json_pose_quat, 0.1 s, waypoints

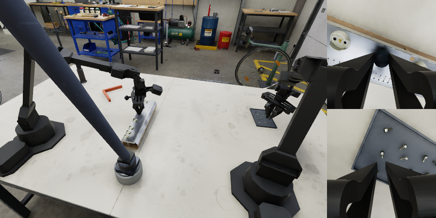R 445 -567 40, 2 -3 -100, 80 60 0, 10. L 284 64 65, 0 -1 -100, 94 34 0, 17. Camera -310 -211 571, 77 20 -60, 26 -97 1
{"right": {"position": [0.445, -0.567, 0.040], "rotation": [0.014, 0.449, 0.893, -0.009], "gripper": 0.010}, "left": {"position": [0.284, 0.064, 0.065], "rotation": [0.004, 0.575, 0.818, -0.003], "gripper": 0.017}}

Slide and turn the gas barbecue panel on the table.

{"right": {"position": [0.445, -0.567, 0.041], "rotation": [0.011, 0.448, 0.894, -0.010]}, "left": {"position": [0.282, 0.087, 0.065], "rotation": [0.006, 0.489, 0.872, -0.003], "gripper": 0.007}}
